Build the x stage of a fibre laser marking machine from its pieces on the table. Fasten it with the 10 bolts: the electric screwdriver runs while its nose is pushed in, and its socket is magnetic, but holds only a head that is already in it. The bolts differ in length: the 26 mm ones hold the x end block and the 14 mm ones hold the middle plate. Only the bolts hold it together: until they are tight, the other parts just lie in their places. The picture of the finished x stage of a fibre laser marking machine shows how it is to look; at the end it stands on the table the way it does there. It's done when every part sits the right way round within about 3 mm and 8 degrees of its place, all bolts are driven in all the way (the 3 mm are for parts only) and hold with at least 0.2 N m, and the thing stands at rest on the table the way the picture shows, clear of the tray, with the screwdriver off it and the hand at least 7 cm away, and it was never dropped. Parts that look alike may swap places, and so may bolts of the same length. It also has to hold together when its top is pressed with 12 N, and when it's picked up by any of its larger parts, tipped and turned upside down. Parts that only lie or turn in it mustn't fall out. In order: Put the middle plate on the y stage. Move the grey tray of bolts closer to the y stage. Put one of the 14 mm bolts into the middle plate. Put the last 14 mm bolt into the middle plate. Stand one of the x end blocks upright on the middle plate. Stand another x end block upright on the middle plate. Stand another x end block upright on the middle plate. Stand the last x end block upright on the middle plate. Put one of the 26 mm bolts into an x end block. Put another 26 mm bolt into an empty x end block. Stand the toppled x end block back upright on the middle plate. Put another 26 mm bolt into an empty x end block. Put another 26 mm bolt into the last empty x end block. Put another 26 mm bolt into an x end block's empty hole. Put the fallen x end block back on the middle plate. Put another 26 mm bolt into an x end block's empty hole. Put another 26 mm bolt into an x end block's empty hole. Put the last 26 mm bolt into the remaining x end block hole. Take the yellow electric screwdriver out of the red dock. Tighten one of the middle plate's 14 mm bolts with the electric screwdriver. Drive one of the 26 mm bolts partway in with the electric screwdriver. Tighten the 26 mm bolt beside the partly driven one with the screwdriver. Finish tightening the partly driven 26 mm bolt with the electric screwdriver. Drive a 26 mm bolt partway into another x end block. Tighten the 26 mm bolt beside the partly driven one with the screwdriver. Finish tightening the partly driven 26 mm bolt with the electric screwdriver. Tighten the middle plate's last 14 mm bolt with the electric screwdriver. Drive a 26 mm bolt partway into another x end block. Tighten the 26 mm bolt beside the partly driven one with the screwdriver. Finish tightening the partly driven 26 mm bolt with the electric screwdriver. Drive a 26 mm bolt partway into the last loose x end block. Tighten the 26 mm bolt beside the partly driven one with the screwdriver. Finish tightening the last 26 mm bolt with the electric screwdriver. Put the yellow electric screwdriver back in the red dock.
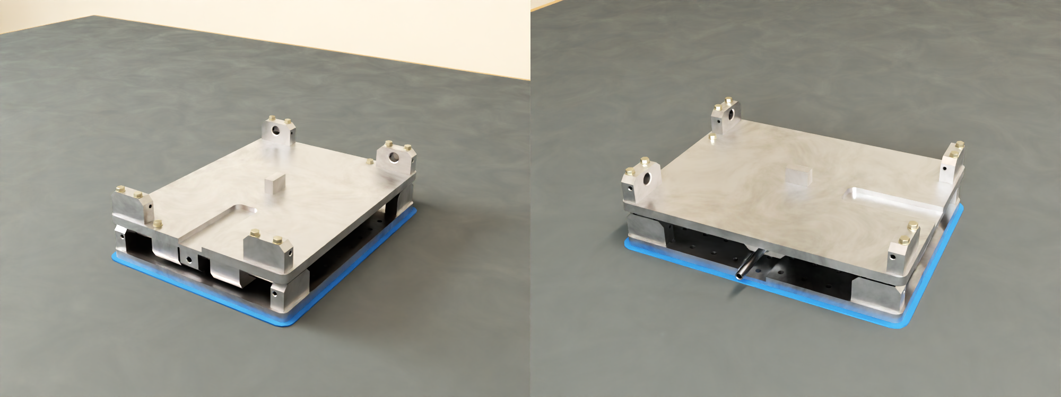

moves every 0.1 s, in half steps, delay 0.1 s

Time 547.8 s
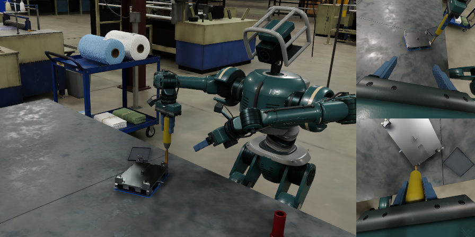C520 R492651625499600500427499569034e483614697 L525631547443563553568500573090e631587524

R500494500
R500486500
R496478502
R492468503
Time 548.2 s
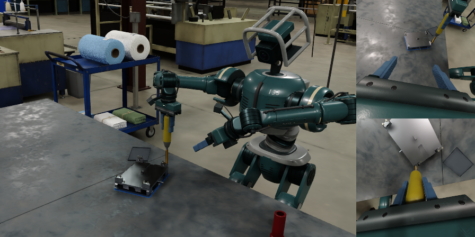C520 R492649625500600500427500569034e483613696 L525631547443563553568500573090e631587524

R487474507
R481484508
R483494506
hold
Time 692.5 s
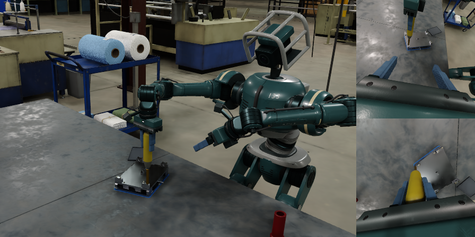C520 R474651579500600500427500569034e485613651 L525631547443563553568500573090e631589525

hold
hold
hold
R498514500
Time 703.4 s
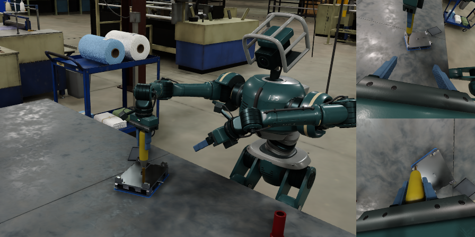C520 R470650581500600500427500569034e485612651 L525631547443563553568500573090e631591525

hold
R500512500
R500512500
hold
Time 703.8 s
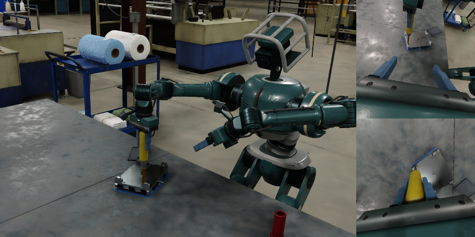C520 R470650581500600500427500569034e485613651 L525631547443563553568500573090e631591525

R498514500
hold
hold
hold
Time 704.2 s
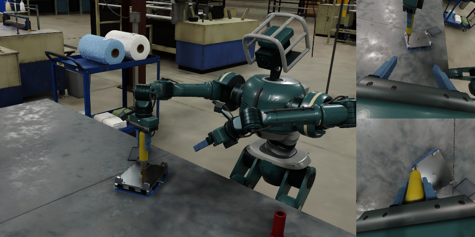C520 R470650581500600500427500569034e485613651 L525631547443563553568500573090e631591525

hold
R500514500
hold
hold
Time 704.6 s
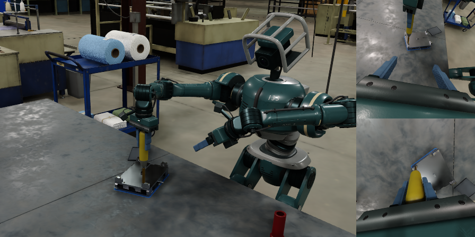C520 R470651581500600500427500569034e485613651 L525631547443563553568500573090e631591525

hold
hold
hold
R498514500
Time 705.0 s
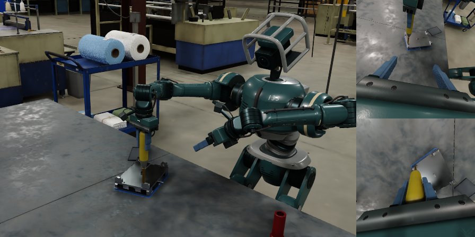C520 R470651581500600500427500569034e485613651 L525631547443563553568500573090e631591525

hold
hold
R500514500
hold
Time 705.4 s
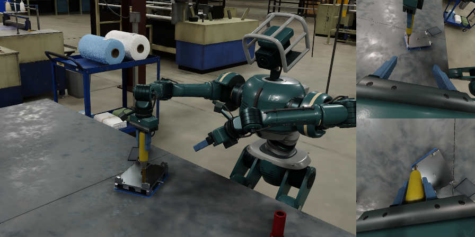C520 R470651581500600500427500569034e485613651 L525631547443563553568500573090e631591525

hold
hold
R498514500
hold
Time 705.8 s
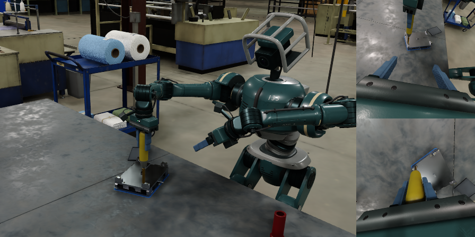C520 R470651581500600500427500569034e485613652 L525631547443563553568500573090e631591525

hold
R500514500
hold
hold
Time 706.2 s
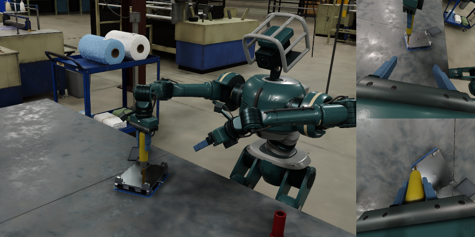C520 R470651581500600500427500569034e485613651 L525631547443563553568500573090e631591525

hold
hold
hold
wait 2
Re498518500
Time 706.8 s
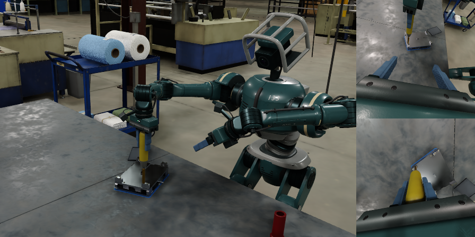C520 R470651581500600500427500569034e485613652 L525631547443563553568500573090e631591525

Le500498500
Re500510500
hold
hold
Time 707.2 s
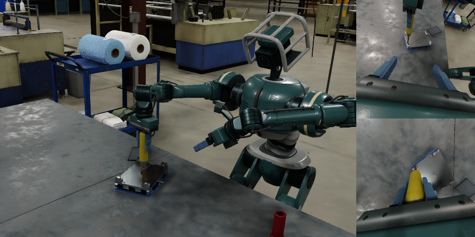C520 R470651581500600500427500569034e485615651 L525631547443563553568500573090e631591525

hold
hold
hold
hold
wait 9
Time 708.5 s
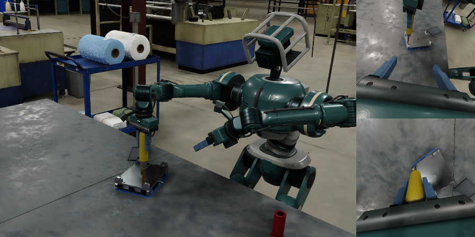C520 R470651581500600500427500569034e485614651 L525631547443563553568500573090e631590525

hold
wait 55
R498512500 L506494499
R498506500 L516488500
R500496500 L534480501
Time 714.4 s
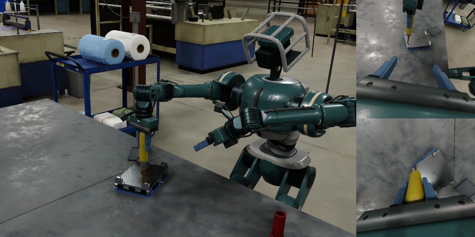C520 R470651581500600500427500569034e485614651 L526630547443563553568500573090e631590525

R504486498 L552474505
R514474497e502480498 L568472507
R526458497e504462498 L579474510
R543452492e506454499 L587476511
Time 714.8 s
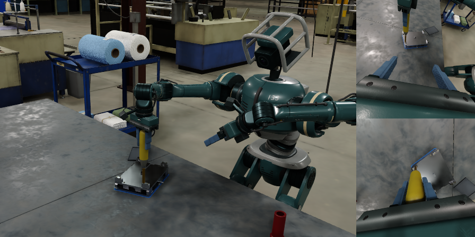C520 R471649580500600500428500569034e485612651 L536625548443563553568500573090e642588525

R556458487e509458493 L588480509
R566466483e511460491 L585484511
R570474483 L585490511
R572478485e512476485 L578490508
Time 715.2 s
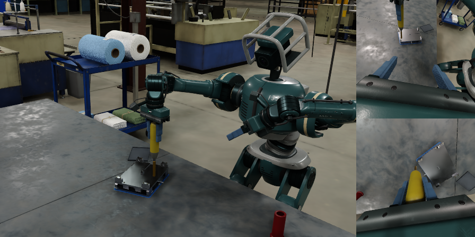C520 R483640578500600500428500569034e487603650 L555621550443563553568500573090e661591528

R576482485 L568492505
R576484484 L548494505
R574484483 L530496503
R572486483e518474478 L514500501
